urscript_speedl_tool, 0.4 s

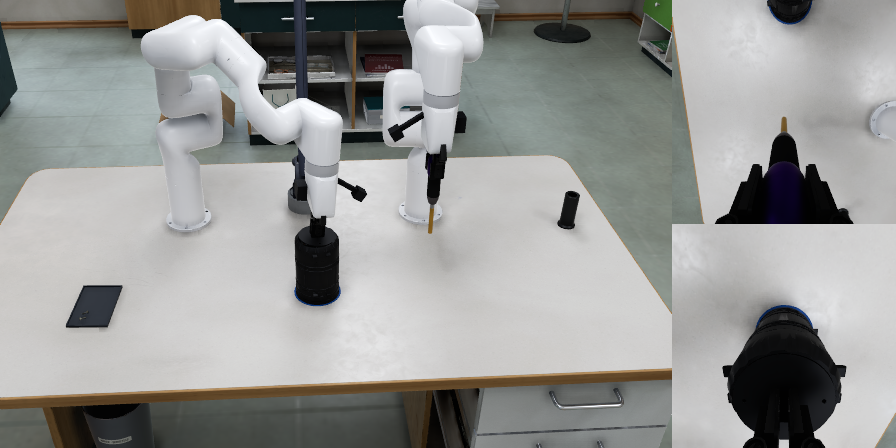R -40 925 1375, -7 100 -1, 23 0 -97, 7. L 222 769 1389, 0 100 0, -11 0 99, 35. Camera 1119, 0 56 83, 100 0 0

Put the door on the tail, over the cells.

speedl(in_tool([-0.002, 0.001, 0.008, -0.01, 0.12, 0.00]), a=5) # right
rq_move(255) # right
speedl(in_tool([-0.001, 0.000, 0.000, 0.00, 0.00, 0.00]), a=5) # left
rq_move(255) # left
